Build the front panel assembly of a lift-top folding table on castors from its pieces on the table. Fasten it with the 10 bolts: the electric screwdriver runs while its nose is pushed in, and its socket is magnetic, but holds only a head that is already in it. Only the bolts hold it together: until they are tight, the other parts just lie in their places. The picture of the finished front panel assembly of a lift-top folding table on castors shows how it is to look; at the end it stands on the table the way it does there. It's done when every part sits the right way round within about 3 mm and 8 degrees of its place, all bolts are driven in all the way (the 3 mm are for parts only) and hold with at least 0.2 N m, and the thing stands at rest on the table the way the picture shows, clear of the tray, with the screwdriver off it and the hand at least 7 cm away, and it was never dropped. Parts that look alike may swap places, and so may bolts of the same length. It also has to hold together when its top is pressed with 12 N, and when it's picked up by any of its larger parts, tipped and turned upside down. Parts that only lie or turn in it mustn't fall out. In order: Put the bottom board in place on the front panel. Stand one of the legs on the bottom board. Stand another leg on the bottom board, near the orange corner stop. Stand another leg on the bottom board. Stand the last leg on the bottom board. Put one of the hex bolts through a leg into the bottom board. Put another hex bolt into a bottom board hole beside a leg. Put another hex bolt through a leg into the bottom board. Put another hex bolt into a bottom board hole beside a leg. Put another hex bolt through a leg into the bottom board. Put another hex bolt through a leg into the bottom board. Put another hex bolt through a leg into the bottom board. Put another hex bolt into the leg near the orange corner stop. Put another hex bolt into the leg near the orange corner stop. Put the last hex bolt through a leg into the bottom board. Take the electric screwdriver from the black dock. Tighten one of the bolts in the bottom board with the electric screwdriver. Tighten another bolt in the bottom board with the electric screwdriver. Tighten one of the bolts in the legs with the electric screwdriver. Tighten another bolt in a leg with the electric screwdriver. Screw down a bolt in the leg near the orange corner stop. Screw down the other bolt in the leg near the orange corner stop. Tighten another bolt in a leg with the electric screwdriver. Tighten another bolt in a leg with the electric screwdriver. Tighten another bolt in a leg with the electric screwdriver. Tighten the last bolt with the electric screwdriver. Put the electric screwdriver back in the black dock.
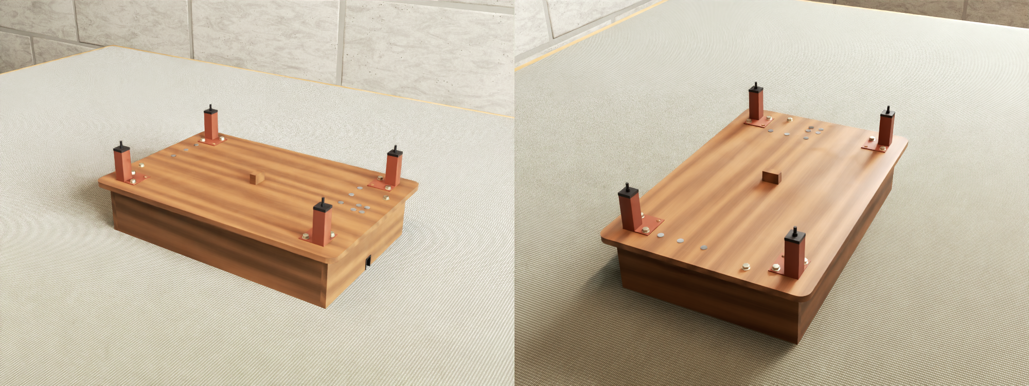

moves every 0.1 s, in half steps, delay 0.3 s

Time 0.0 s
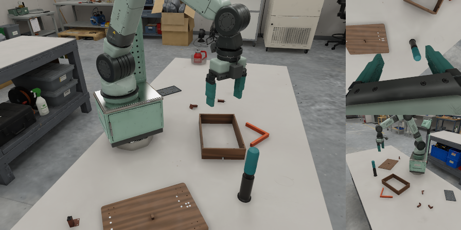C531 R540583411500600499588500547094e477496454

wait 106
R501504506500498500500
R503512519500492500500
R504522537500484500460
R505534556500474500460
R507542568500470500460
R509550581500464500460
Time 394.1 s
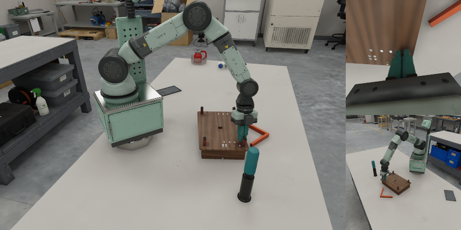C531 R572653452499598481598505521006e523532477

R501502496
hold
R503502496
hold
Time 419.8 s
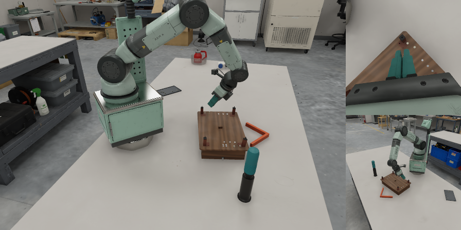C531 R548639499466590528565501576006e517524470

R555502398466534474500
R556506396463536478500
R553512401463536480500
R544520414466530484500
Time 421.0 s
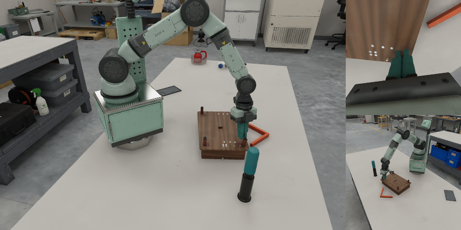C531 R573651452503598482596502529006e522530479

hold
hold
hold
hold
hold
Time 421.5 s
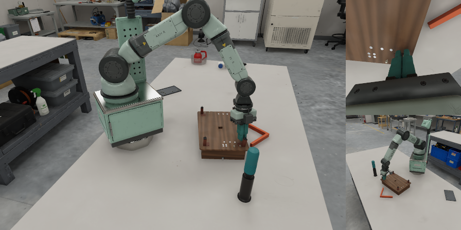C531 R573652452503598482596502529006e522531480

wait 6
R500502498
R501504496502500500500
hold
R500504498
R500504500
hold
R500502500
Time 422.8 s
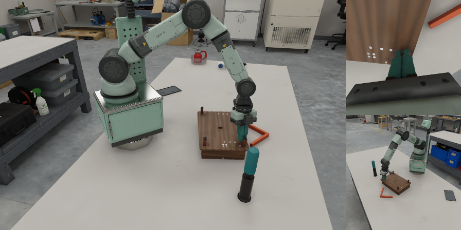C531 R573653451503598482596502529006e523531479

R500504500
hold
R500500500
hold
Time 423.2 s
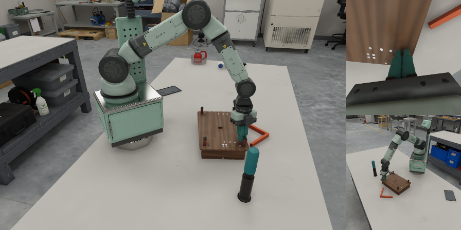C531 R573653451503598482596502529006e523532479

hold
hold
hold
hold
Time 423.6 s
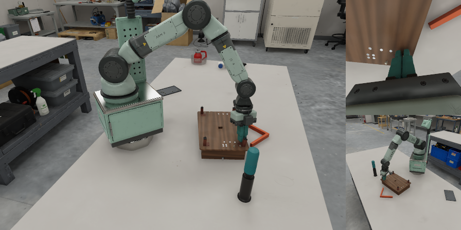C531 R573653451503598482596502529006e523532479

hold
hold
hold
hold
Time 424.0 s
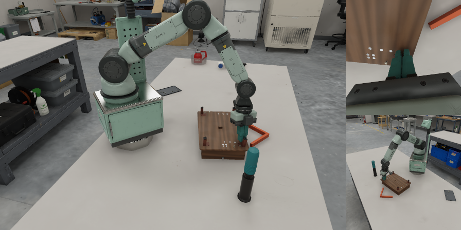C531 R573653451503598482596502529006e523532479

hold
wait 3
R500502500
R502504500
hold
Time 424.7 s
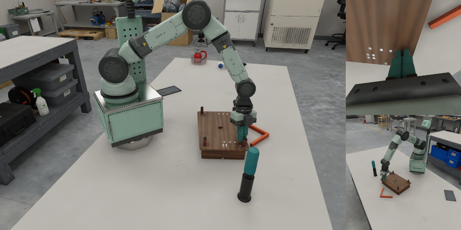C531 R573653451503598482596502529006e523532479

hold
R502504500
hold
hold
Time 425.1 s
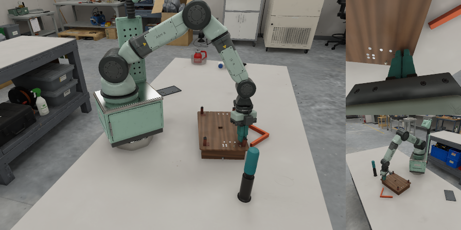C531 R573653451503598482596502529006e523532479

hold
hold
hold
R502502500
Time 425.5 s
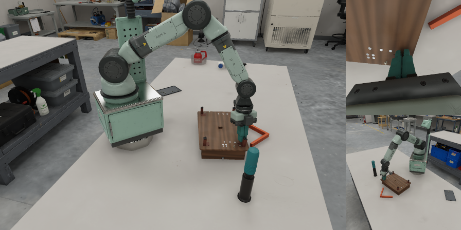C531 R573653451503598482596502529006e523532479

hold
hold
R500504500
hold
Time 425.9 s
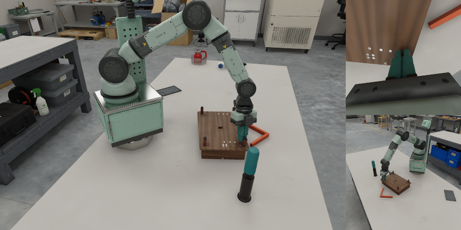C531 R573653451503598482596502529006e523532479

hold
hold
hold
hold
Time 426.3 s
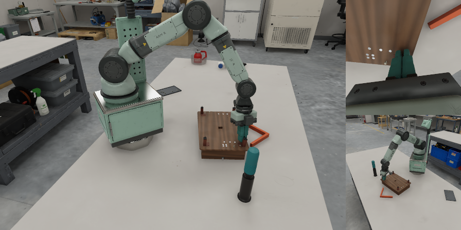C531 R573653451503598482596502529006e523532479

hold
hold
hold
hold
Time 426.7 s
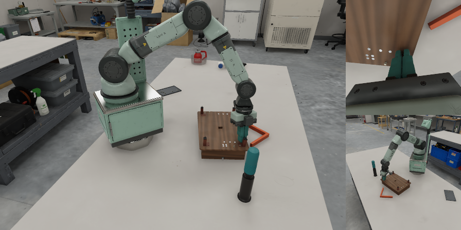C531 R573654451503598482596502529006e523532479

hold
hold
hold
R500502500
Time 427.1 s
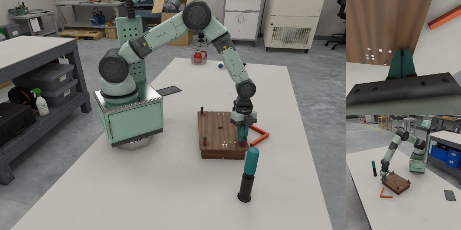C531 R573654451503598482596502529006e523532479

R500504500
R500504500
R500504500
R500504500
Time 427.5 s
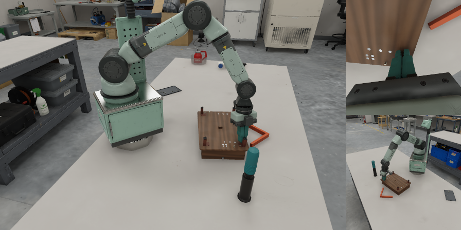C531 R573654451503598482596502529006e523532479

hold
R498502498
R500504498
hold
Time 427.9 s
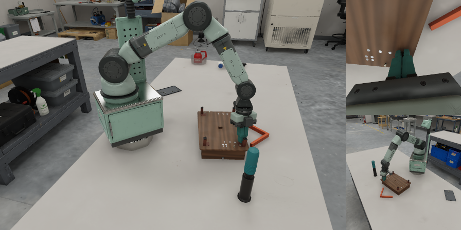C531 R573655451503598482596502529006e524533479

hold
R500504500
R500504502
hold
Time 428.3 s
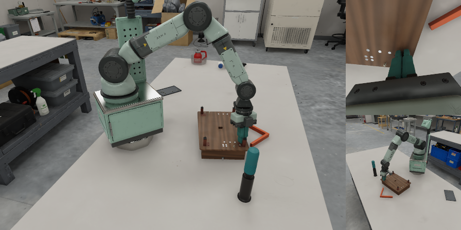C531 R573655451503598482596502529006e524533479

hold
R498502502
hold
R498504500
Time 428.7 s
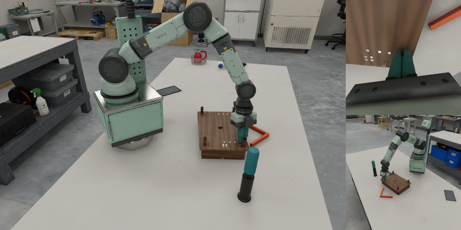C531 R573655451504598482596502529006e524533479

hold
hold
hold
R500502500
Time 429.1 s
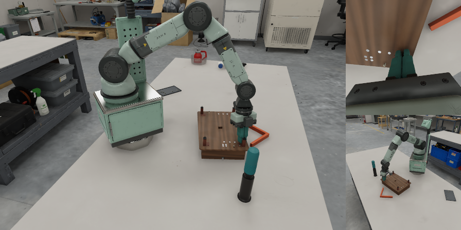C531 R573655452504598482596502529006e524533479

hold
hold
hold
hold
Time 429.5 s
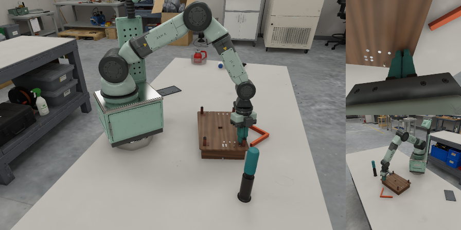C531 R573655452503598482596502529006e524533479

hold
hold
Re502504512
hold
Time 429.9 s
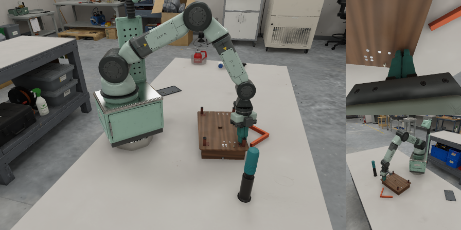C531 R573655452503598482596502529006e524533479

hold
hold
hold
hold
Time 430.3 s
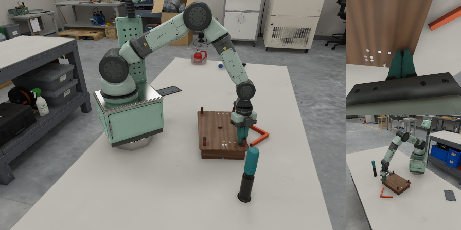C531 R573655452503598482596502529006e524534480

hold
R498502500
hold
hold
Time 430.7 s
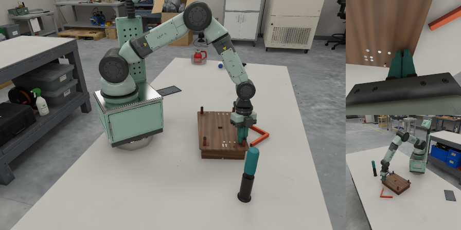C531 R573655452503598482596502529006e524534480

hold
R498502500
R496502499
hold
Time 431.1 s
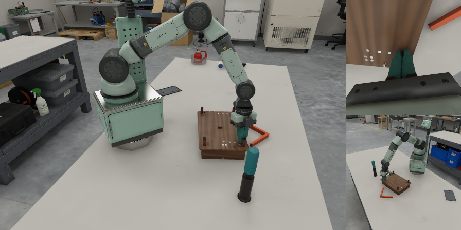C531 R573655451504598482596502529006e524533480

R498504498
R500502500
hold
hold
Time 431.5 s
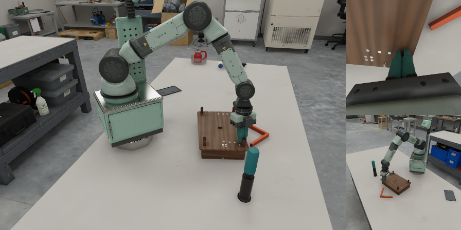C531 R573655451504598482596502530006e524533480

hold
R498502500
hold
hold
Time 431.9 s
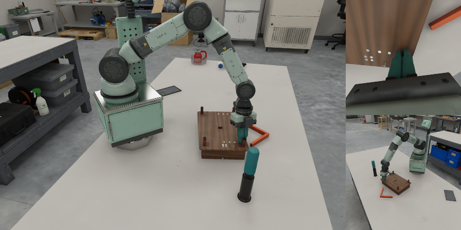C531 R573655451503598482596502529006e524534480

hold
hold
hold
hold
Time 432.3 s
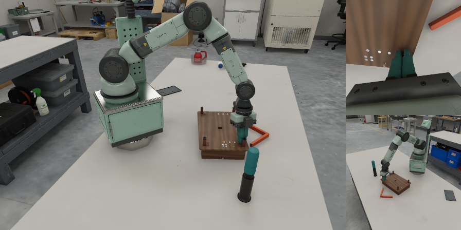C531 R573655451504598482596502529006e524533480

hold
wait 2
R498500500500500500515
R498500500500500500508
hold
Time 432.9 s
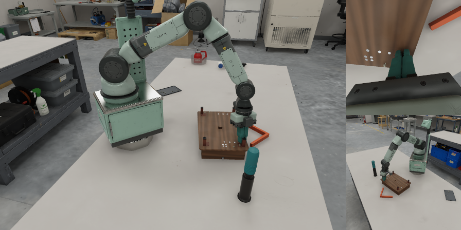C531 R573655451504598482596502529006e524533480

hold
R500498500
R500486502
R499472504
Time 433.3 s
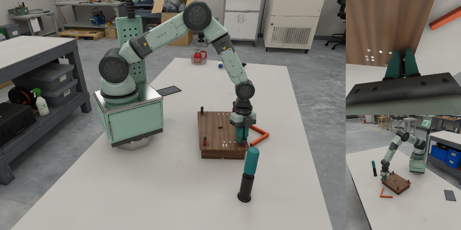C531 R573655451504598482596502530014e524533480

R499466506
R497470508
R499482504
R500496500
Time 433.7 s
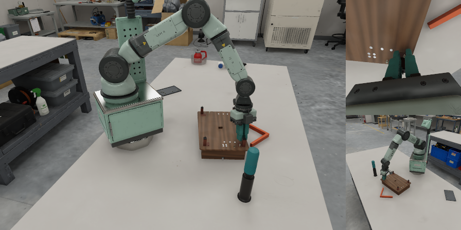C531 R572651452504598482596502530014e522531481

hold
hold
hold
hold
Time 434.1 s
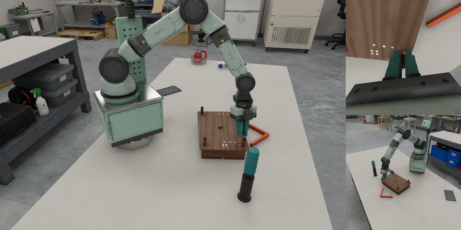C531 R572648453504598482596502529014e521528482

hold
hold
hold
hold
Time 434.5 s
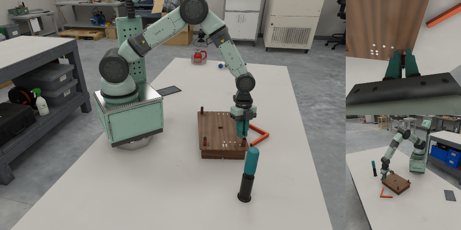C531 R572648453504598482596502529014e521528481

hold
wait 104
R500492502
R497476508
R491466521502498500500
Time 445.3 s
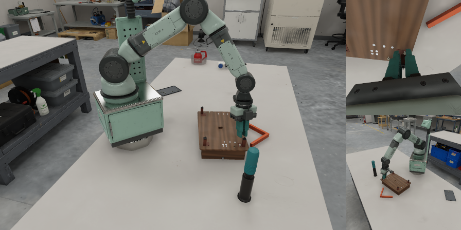C531 R572648453504598482596502529014e521528481

R478466547502496500500
R468476574502494500500
R461494589502492502500
R464504583502492502500
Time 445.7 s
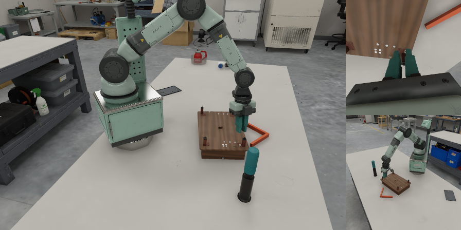C531 R570642458504599483595501531014e517522485

R481506543e492492501
Re500492464
R500500498502500500500e502494452
Re502496452
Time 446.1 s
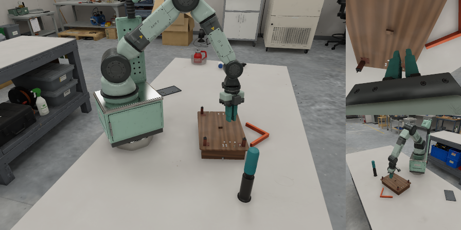C531 R563642474504599484593502536014e513518491

Re502498452
Re502500452
R500500500e502502450
Re502504448
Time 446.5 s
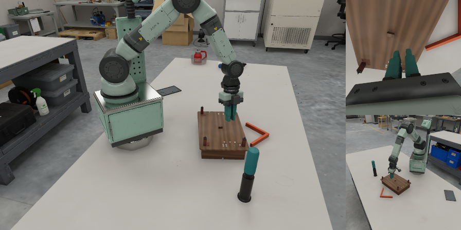C531 R563641474504599485593502536014e513517481

Re501508445
Re501510445
R500500500e501514441
Re501518441
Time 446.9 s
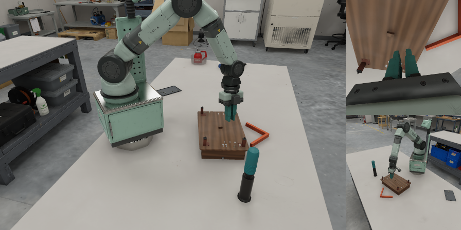C531 R563641474504599485593502536014e513518470

R499500504e501522441
R488504537502498500500e504514476
R473510579502494500500
R469512600502490500500e514500553
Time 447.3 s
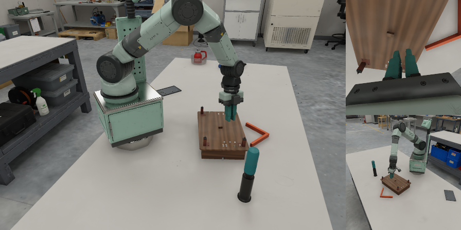C531 R563641474504599485593502536014e513522457

R469512602504492501500
R468512606504492501500
R469512604502492502500
R469512602504492503500e515514555
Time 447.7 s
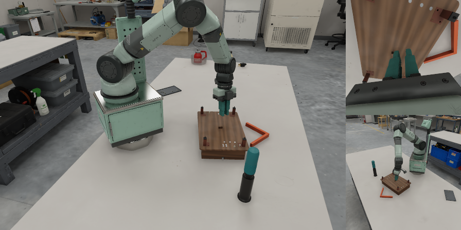C531 R557644494505599487591501541014e516523466

R469512600504492501500
R465512602504490501500
R461512603504490503500e506516562
R455512602504492503500
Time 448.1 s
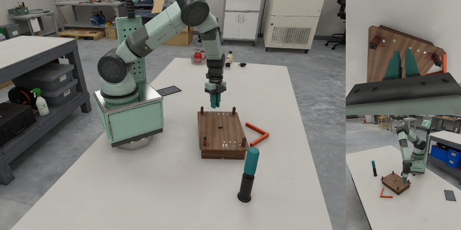C531 R551646514504599489589501545014e518525476

R451512599504492501500e500516563
R445512599504490501500
R442514594502490500500
R439514589504492501500e491518565
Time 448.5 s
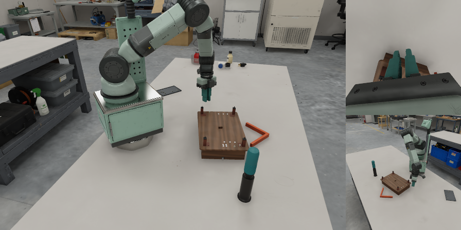C531 R541649539504600492585501552014e520529494

R437514587504492503500
R436512585504492503500
R435512587504492503500
R438514585504492503500e482526562
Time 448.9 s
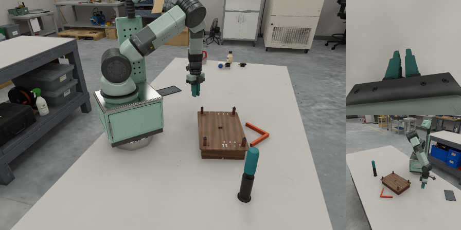C531 R528652560503600495581501558014e518533509

R439514585502490500500
R439512589502490500500e478534563
R443510590504492503500
R451512587504492503500
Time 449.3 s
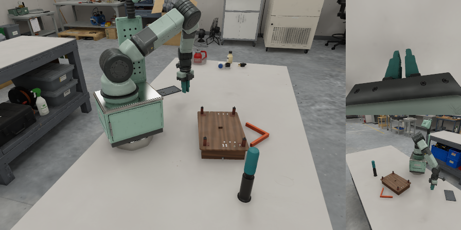C531 R514655579502600497577500563014e513538524

R456514586504492503500e479546553
R466520571504494501500
R475524555502496500500e486544534
R482524538502496500500
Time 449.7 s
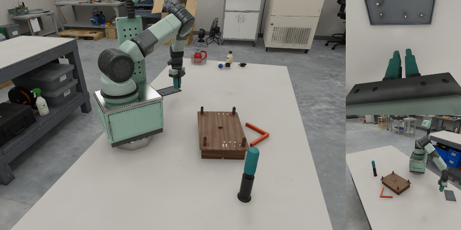C531 R504657596501600498574501568014e509544533

R491522519e500530510
R497516508
R500508502e509516497
R500504502
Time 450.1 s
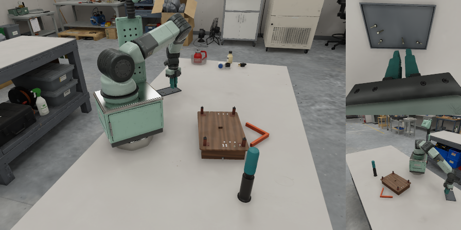C531 R498663607500600500571500570014e506556542

hold
hold
hold
hold
